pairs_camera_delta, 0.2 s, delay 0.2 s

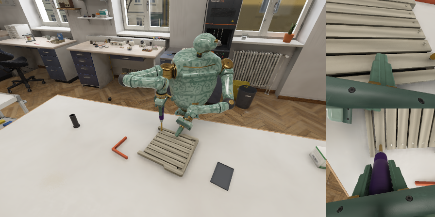R -10 24 1028, 1 81 58, -31 56 -77, 30. L 96 183 1083, -57 81 -16, -73 -40 56, 0. Base. Camera 823, 0 -81 -58

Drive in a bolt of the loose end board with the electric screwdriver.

R: position x=-1 y=+3 z=+3 rotation rx=+0.1 ry=+0.1 rz=-0.1 grip=-10 | L: position x=+0 y=+5 z=+3 rotation rx=+0.5 ry=+0.3 rz=-0.5 grip=+1 | base forward=+0 left=+0 turn_left=+0.0
